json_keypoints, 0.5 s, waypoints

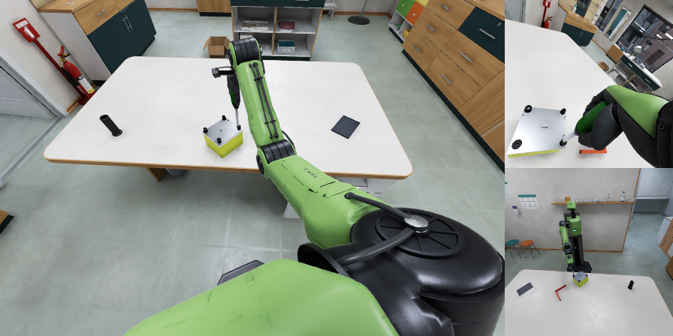R 699 -196 1011, -1 -1 -100, 99 -10 -1, 28, tips 16 24 124, 24 67 125, 7 67 125, -10 43 56. Base. Head -22 56. Camera 116 -27 1435, 52 -21 -83, -38 -93 0
{"arm": {"points": [700.0, -195.3, 1131.1, 675.0, -193.6, 1011.3, 722.8, -198.5, 1010.9], "thumb": [15.5, 23.7, 124.2], "index": [24.5, 66.9, 125.3], "middle": [6.6, 66.6, 125.1], "ring": [-10.0, 42.9, 55.6]}, "base": [0.0, 0.0, 0.000], "head": [-0.385, 0.977]}

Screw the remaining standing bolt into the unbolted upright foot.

{"arm": {"points": [700.2, -195.2, 1136.9, 682.7, -194.3, 1017.0, 715.4, -197.7, 1016.8], "thumb": [18.0, 56.7, 112.2], "index": [21.4, 49.9, 120.3], "middle": [6.1, 52.5, 119.1], "ring": [-9.9, 42.5, 55.8]}, "base": [0.1, 0.0, 0.000], "head": [-0.385, 0.975]}
